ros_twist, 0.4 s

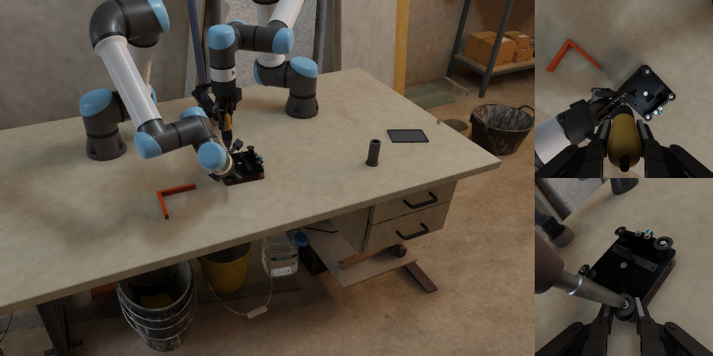R 456 -65 828, -63 39 -67, 74 57 -36, 27. L 437 -61 1003, 0 1 -100, -64 77 1, 34. Camera 1672 -469 1715, -74 33 -59, 40 91 1

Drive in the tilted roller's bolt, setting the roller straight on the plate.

right_twist: {linear: {x: 0.000, y: 0.000, z: 0.000}, angular: {x: 0.00, y: 0.00, z: 0.00}}
right_gripper: {position: 0.000}
left_twist: {linear: {x: -0.003, y: -0.003, z: 0.065}, angular: {x: 0.00, y: 0.00, z: 0.00}}
left_gripper: {position: 0.024}
